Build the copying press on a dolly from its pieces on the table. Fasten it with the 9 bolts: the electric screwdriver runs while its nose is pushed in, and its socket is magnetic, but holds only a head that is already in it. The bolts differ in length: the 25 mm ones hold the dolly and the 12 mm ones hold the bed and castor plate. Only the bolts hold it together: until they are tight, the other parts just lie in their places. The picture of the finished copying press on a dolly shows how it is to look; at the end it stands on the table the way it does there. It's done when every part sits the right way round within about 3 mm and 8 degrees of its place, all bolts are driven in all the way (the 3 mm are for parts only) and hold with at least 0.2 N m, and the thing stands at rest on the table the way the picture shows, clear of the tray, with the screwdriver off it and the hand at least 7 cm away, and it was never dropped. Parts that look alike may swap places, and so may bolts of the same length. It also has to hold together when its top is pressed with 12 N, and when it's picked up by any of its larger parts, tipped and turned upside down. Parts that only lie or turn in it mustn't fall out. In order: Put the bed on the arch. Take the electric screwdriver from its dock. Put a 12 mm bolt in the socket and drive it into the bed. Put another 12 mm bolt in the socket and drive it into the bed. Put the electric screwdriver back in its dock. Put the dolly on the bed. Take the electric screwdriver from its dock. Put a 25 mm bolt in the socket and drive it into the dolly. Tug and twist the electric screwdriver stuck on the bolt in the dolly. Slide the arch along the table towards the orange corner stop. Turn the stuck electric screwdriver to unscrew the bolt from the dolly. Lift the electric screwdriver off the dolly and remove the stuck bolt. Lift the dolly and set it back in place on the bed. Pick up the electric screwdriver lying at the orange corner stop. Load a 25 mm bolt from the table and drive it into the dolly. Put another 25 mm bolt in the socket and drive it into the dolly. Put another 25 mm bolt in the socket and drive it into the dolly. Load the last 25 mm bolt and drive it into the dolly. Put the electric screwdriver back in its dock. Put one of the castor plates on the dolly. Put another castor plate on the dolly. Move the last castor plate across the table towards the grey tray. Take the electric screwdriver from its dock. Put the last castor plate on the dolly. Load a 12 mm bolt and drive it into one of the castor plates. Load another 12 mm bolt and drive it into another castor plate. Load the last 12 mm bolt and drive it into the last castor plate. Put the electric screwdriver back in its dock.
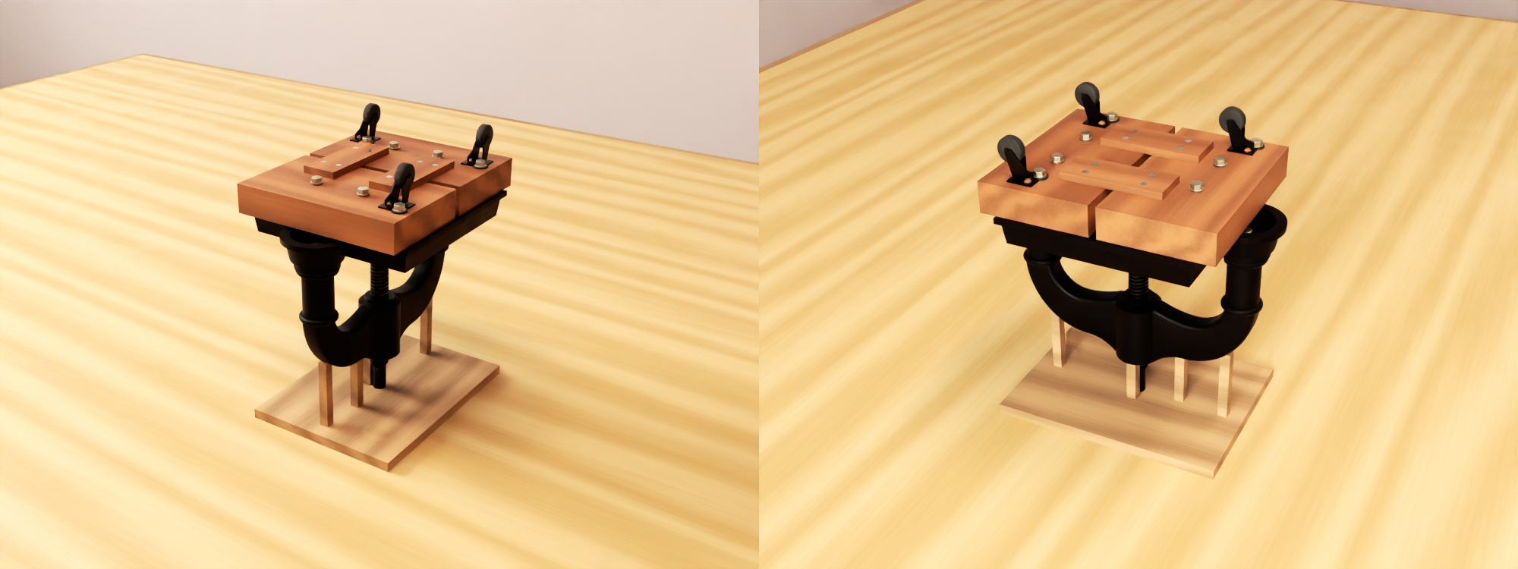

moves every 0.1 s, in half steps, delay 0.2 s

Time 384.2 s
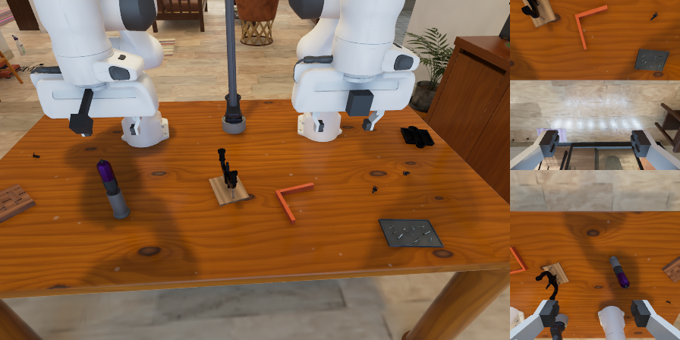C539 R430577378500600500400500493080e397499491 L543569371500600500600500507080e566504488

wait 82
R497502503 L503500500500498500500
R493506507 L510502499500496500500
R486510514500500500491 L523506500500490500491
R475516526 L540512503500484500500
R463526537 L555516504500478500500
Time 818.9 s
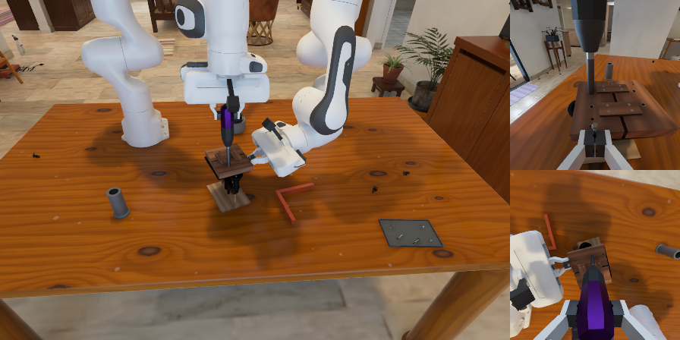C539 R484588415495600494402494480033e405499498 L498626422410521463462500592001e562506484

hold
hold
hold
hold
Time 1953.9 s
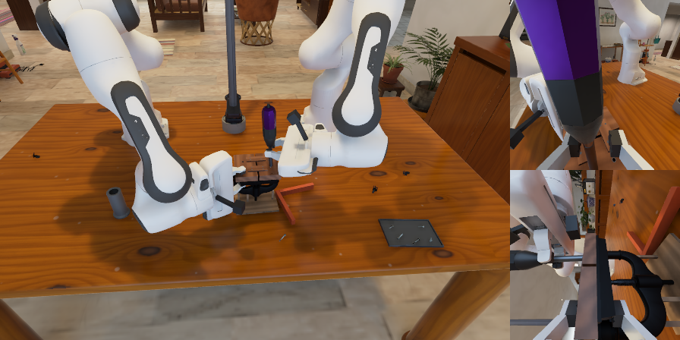C539 R495629409582500557500600500034e407536439 L510611416407514533533499594030e579512473

L500500503504556501500
L499500504504556501500
L500500503504550499500
L500500503504538499500
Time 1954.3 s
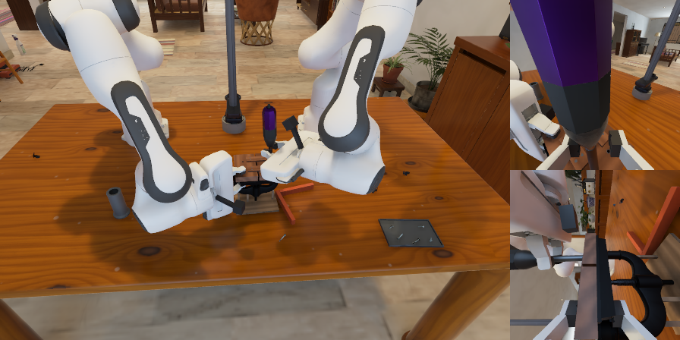C539 R495629409582500557500600500034e407536439 L510611416425513564564496576030e579520464

L500500500503522500500
L499500501501508501470
hold
hold
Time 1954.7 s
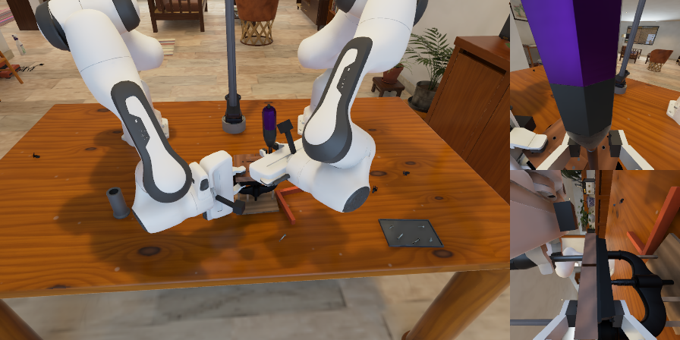C539 R495629409582500557500600500034e407536439 L511611417442512581581494559030e578528456

hold
hold
L499500499
hold
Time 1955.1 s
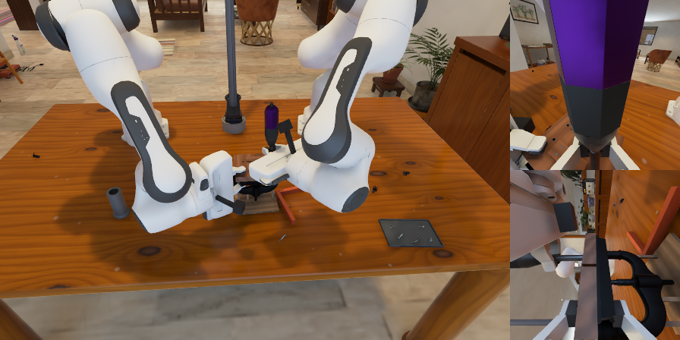C539 R495629409582500557500600500034e407536439 L511611417442512581581494559010e578528456

L499500499499496501500
L497500497499490501500
L497500497499478501500
L499500496499470501500
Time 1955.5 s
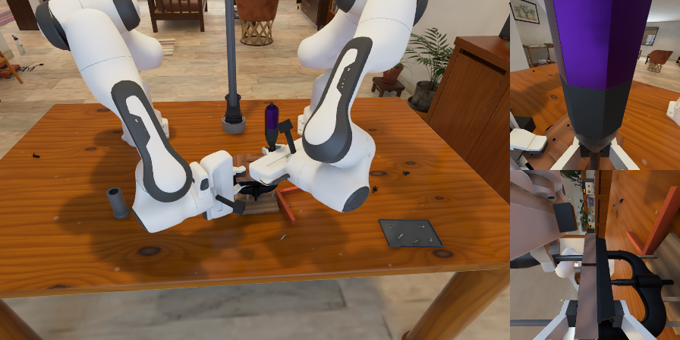C539 R495629409582501557500600500034e407536439 L510611417440512579579494561010e578527457

L499500496499464501500
L499500496499462501500
L499500496500464500500
L500500494500464500500
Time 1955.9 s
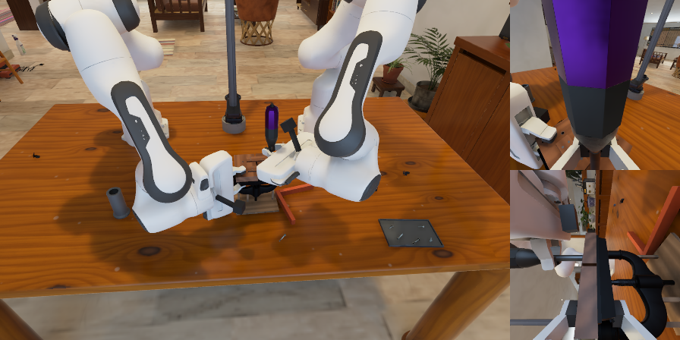C539 R495629409582500557500600500033e407536439 L510611416424511564564494577010e579523461

L500500494497464500500
L499500496497464500500
L499500496499464499500
L503500497500466497500
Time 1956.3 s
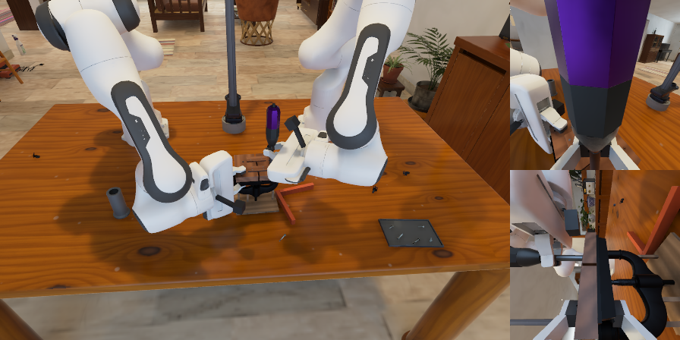C539 R495629409582500557500600500034e407536439 L509611415408511538538494592010e579515470

L503500497499466499500
L501500499500464500500
L500500497501464499500
L501500499499464499500
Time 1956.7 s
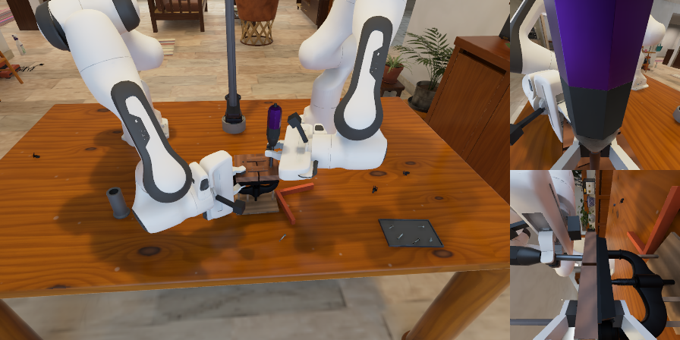C539 R495629409582500557500600500034e407536439 L510611414402511514513494599010e578509477

L501500499500462500500
L503500500501466499500
L501500499501466499500
L503500500501468499500
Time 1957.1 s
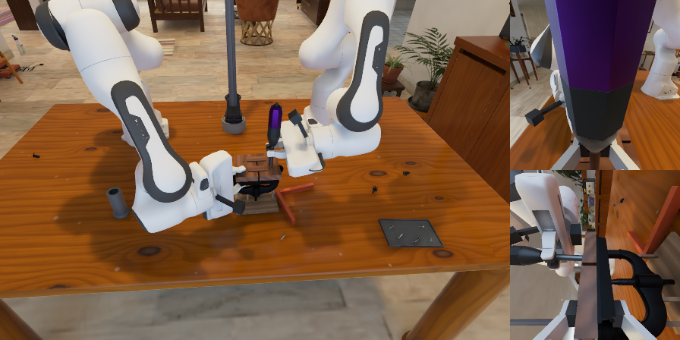C539 R495629409582500557500600500034e407536439 L510611413401511489488495599010e575506483

L501500501501470499500
L503500500501464499500
L501502501501468499500
L501502501501478499500
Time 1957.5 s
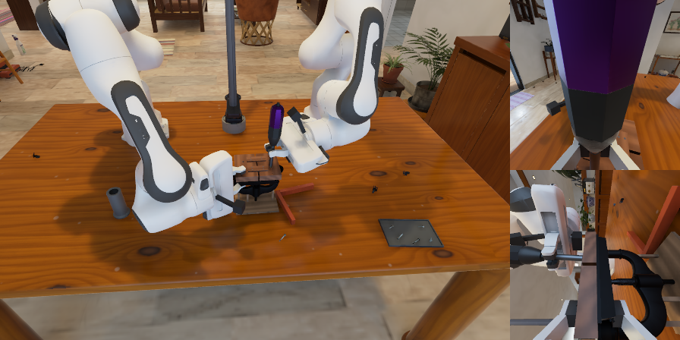C539 R495629409582500557500600500034e407536439 L510611412407511464463495593010e571503490

L500502503501490499500
hold
L500502506500498500500
hold
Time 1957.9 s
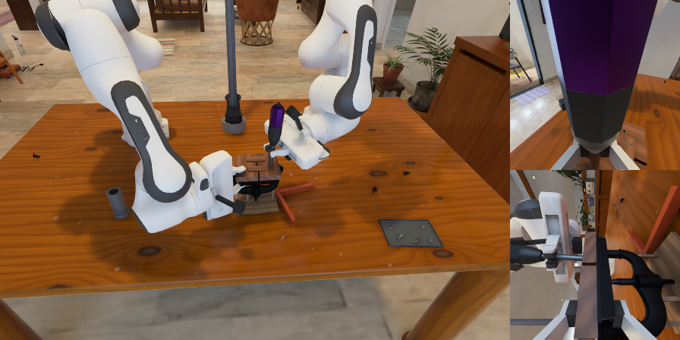C539 R495629409582500557500600500034e407536439 L510611412414512451450494587010e568502494

hold
hold
hold
hold
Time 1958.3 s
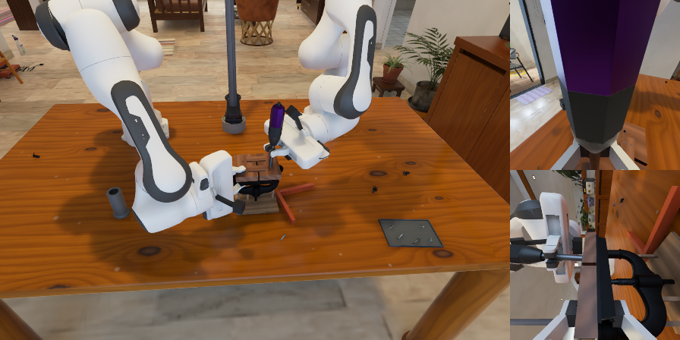C539 R495629409582500557500600499034e407536439 L510611412414511450449495586010e568501494

L500500503
hold
hold
hold
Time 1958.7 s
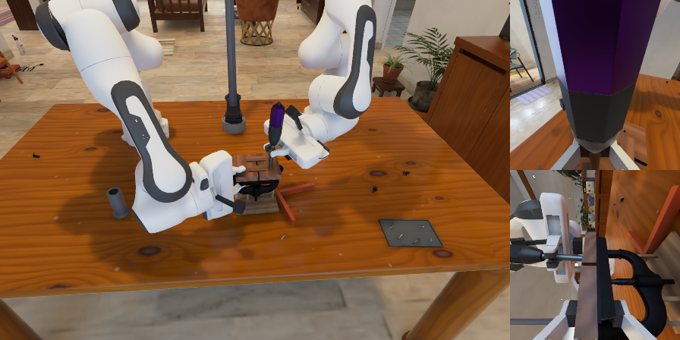C539 R495629409582501557500600499034e407536439 L510611412414511450450494586010e568501494

hold
hold
hold
hold
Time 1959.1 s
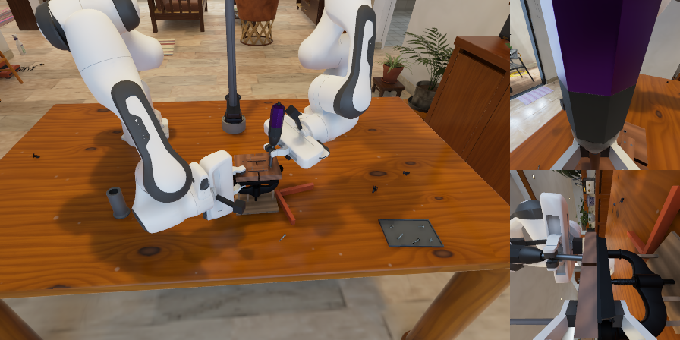C539 R495629409582501557500600499034e407536439 L511611412414511450449495586010e568501495

hold
hold
hold
hold
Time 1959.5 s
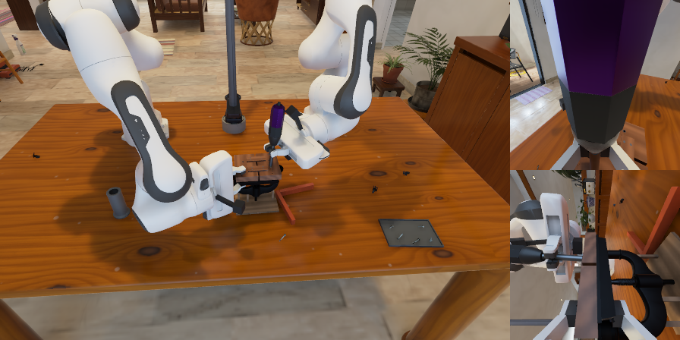C539 R495629409582501557500600500034e407536439 L511611412414511451450494586010e568501494

hold
hold
hold
hold
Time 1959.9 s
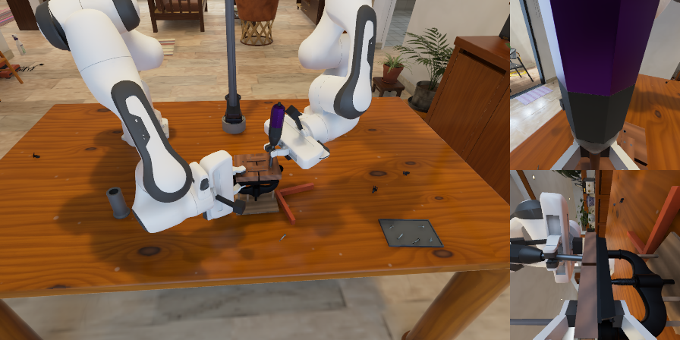C539 R495629409582501557500600499034e407536439 L511611412414511450450494586010e568501494

hold
hold
hold
hold
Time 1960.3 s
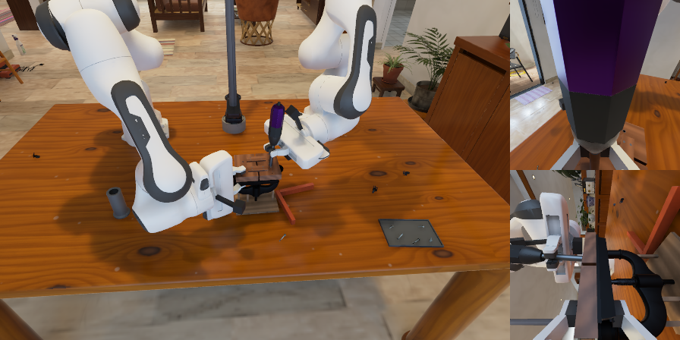C539 R495629409582501557500600499034e407536439 L510611412414511451450494586010e568501494

hold
hold
hold
hold
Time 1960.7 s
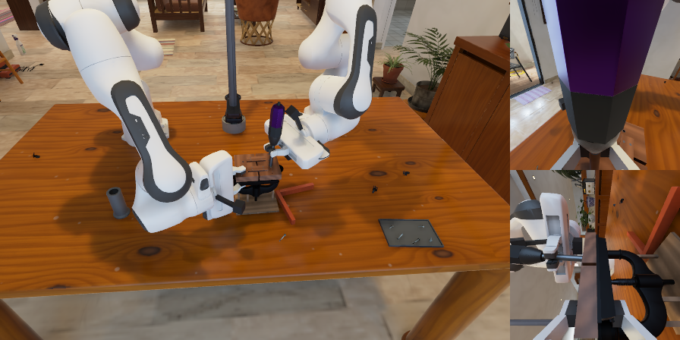C539 R495629409582501557500600499034e407536439 L510611412413511451450494587010e568501494

hold
hold
hold
hold
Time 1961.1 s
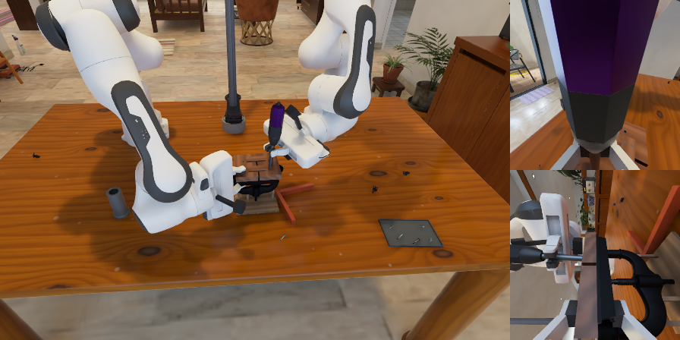C539 R495629409582501558500600499034e407536439 L510611412414511450449495586010e568501495

hold
hold
hold
hold
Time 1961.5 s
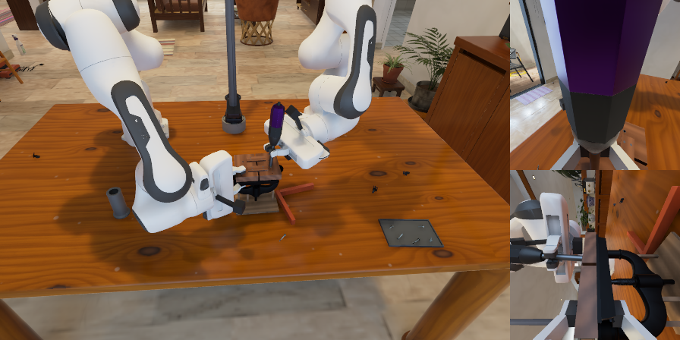C539 R495629409582500557500600499034e407536439 L511611412414511450449494586010e568501494

hold
hold
hold
hold
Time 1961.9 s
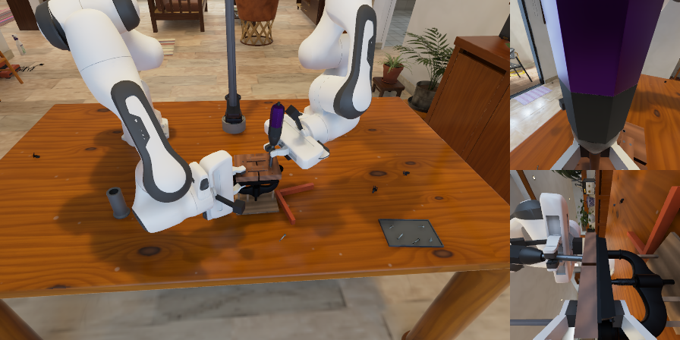C539 R495629409582500557500600499034e407536439 L511611412414511451450494586010e568501494

hold
R503500500500500500514 L500500503500500500519
R503500500500500500510
hold
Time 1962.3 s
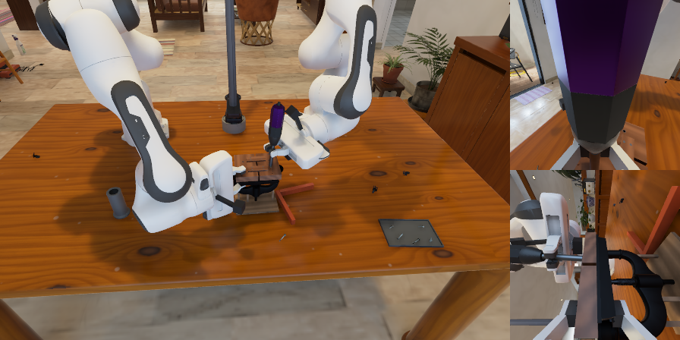C539 R495629409582501557500600500034e407536439 L511611412414511451450494586010e568501494

hold
hold
hold
R500500500
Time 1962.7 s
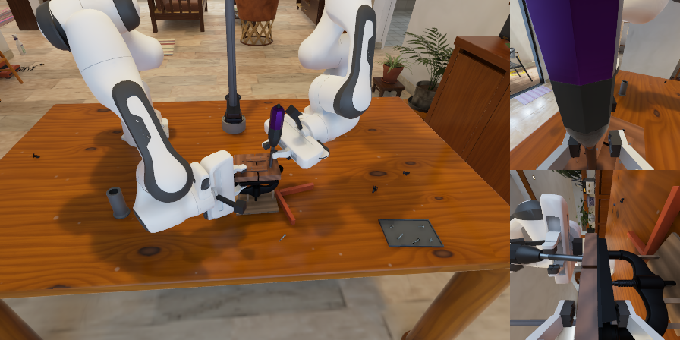C539 R495629409582500557500600500044e407536439 L511611413414512451450494586029e568501495

hold
L500500500500502500500
R503500497500508500500 L501500499500510503500
R504500493500518500500 L504500496500524506500
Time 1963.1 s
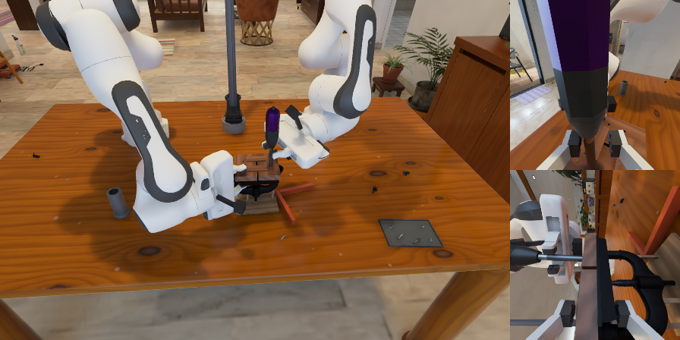C539 R495629409582500557500600500044e407536439 L510611413413512452451494587029e568501495

R506500491500524500500 L504500499500540508500
R506500489500524500500 L503498503499552510500
R504500493500514500500 L501500504497558509500
R500500497500506500460 L501500504497560509500e545540432
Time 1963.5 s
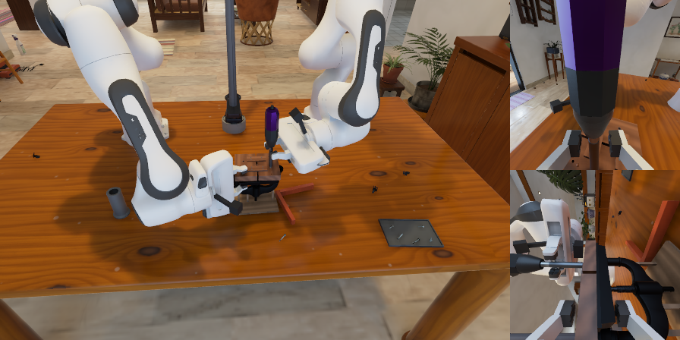C539 R497629407589500546500600500044e406534440 L511611412405507471470492595029e572503489

R500500500500502500460 L503500506497562509500
R499500499500500500460 L504500504496562507500
L504502504496560507500
L504502504496560507500
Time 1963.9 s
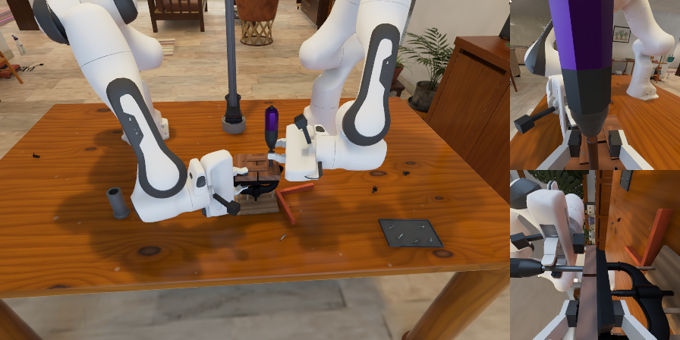C539 R497629407591500542500600500034e405533441 L511611414402501521521495598029e582514472

L503502506496560507500
L503502506496560507500
L504502504496560507500
L504500504494560506500
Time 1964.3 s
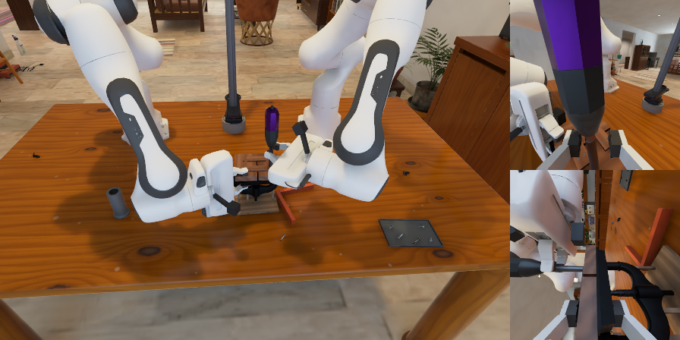C539 R497629407591500542500600500033e405533441 L512611415417498556556499583029e584522462

L501500504494550506500
L500500503497536506500
R500500500 L500500500500520503500
L500500500500508500470
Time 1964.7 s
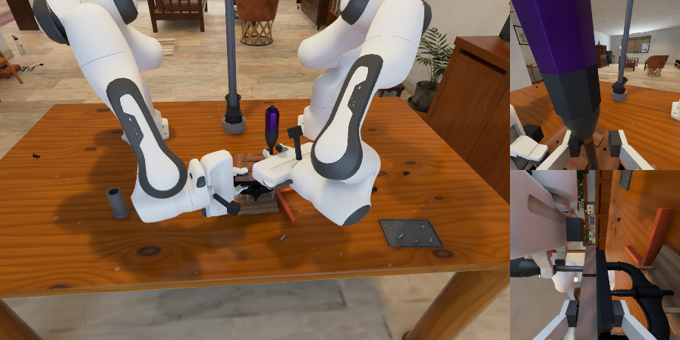C539 R497629407591500542500600500033e405533441 L513611415447498585585505553029e580536450

hold
hold
hold
L500500500
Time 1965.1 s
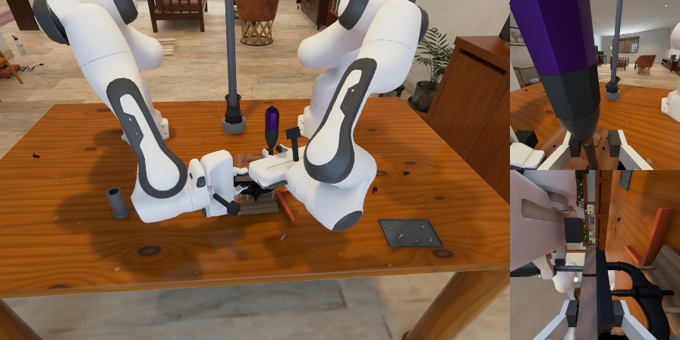C539 R497629407591500542500600500033e405533441 L513611415450498587587505550021e579537450

R499500499
hold
L501500499496492504500
L500500497496482504500
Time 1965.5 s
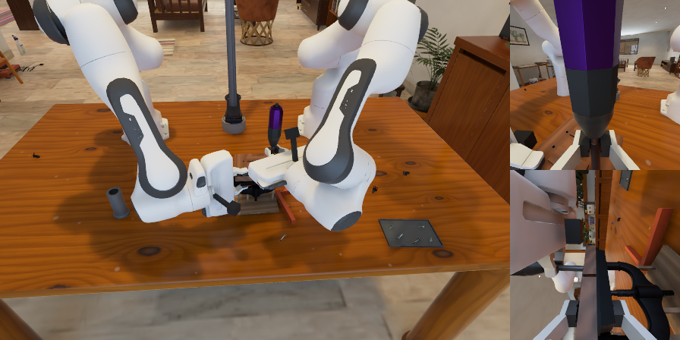C539 R497629407591500542500600500033e405533441 L513611416450498587587503550010e579538449

L500500497496474504500
L500500497496464504500
L501500499496460504500
L501500499496460501500
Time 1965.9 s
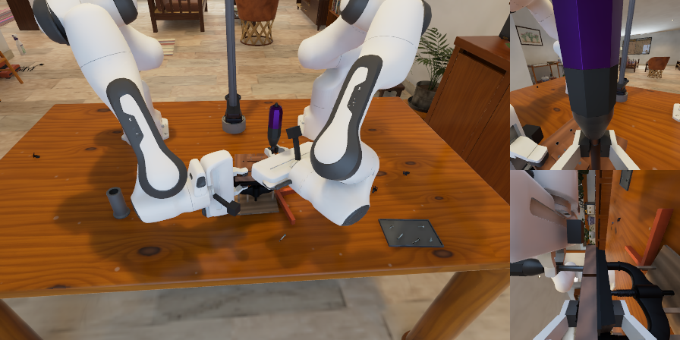C539 R497629407591500542500600500033e405533441 L512611416436497577577503564011e582532453

L500500497496462501500
L501500496496460501500
L501500499496462501500
L501500499496462501500
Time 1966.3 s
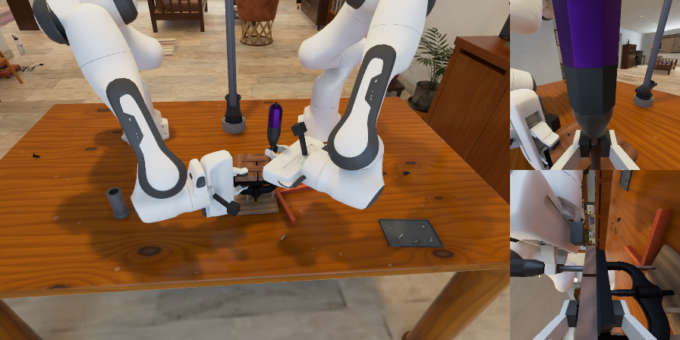C539 R497629407591500542500600500034e405533441 L512611415419497558558503581010e584526459

L501500499496460501500
L501500499496460501500
L500500497496458501500
L501500499496460501500
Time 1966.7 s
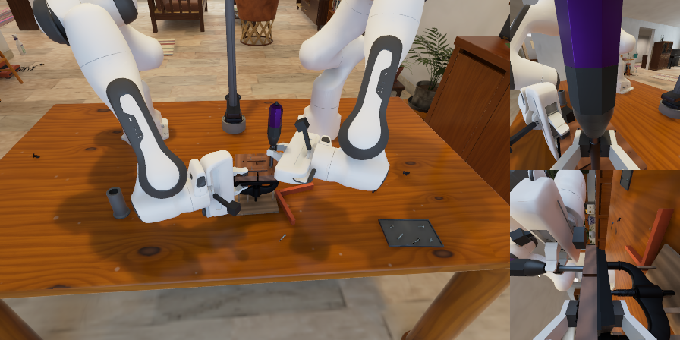C539 R497629407591500542500600500034e405533441 L512611415405498530530503595010e584517468

L501500499496462499500
L503500500496466499500
R500500500 L501500501497468497500
L501500499499464499500
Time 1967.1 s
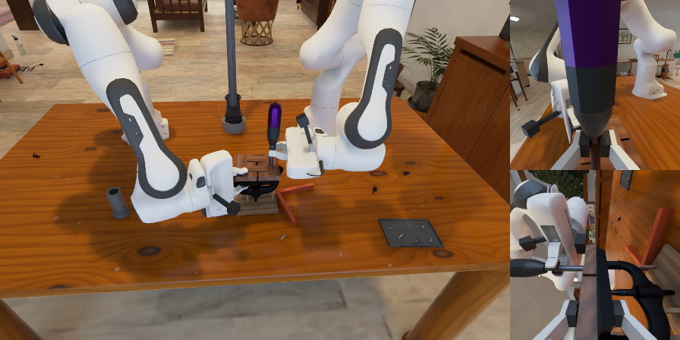C539 R497629407591500542500600500034e405533441 L512611414400498500500504600010e581511476

L501500499497460500500
L501500501496460499500
L499500501496462499500
L499500501496464499500
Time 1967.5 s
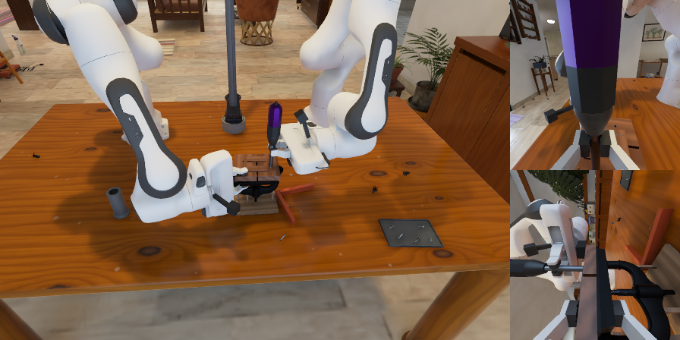C539 R497629407591500542500600500033e405533441 L512611413404499473473503596010e577506483

L499500501496472499500
L499500501496478499500
L499500501496488499500
hold
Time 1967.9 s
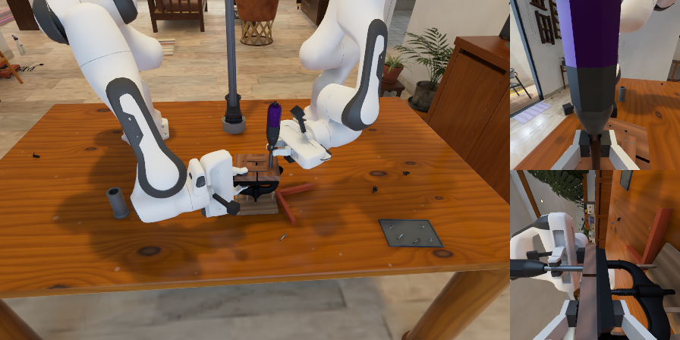C539 R497629407591500542500600500033e405533441 L512611413412499453453503588010e574504487

L497500503
hold
hold
R503502500500500500500
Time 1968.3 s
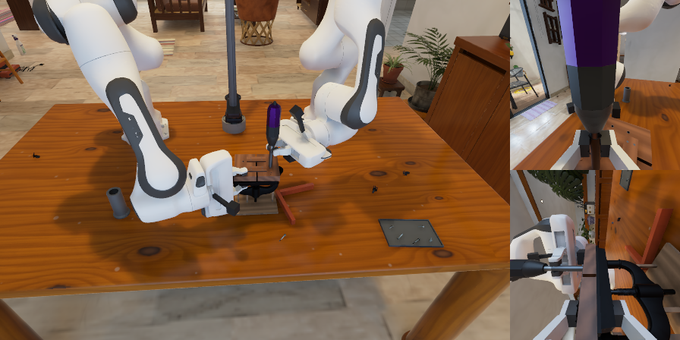C539 R497629407591501542500600500033e405533441 L512611413413499450450503587010e573504489

hold
hold
hold
hold
